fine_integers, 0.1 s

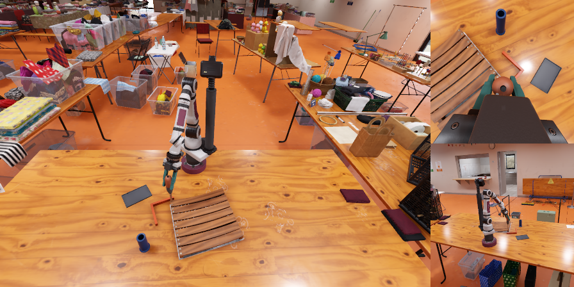R 313 148 185, 41 11 -91, 26 -96 0, 34. Camera 667 728 979, -61 -50 -62, -66 75 5
31318,14819,18543,-29905,-4002,-6573,3420

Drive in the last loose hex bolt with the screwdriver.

31296,14784,18300,-29943,-3979,-6552,20
